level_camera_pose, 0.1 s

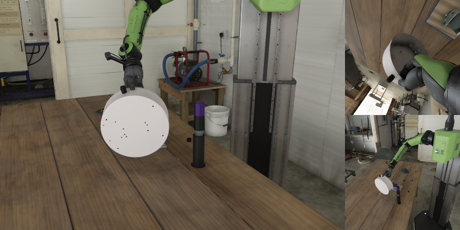R -123 246 1024, 21 -11 -97, 3 99 -11, 0, tips 18 45 122, 23 54 124, 9 54 124, -10 43 56. Base. Camera 508, 0 31 95, 100 1 0
R469561506521489403503599489000t500500500i500500500m500500500r500500500 B500500500

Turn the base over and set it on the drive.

R469561506521488403503599489000t500522488i498489495m496485491
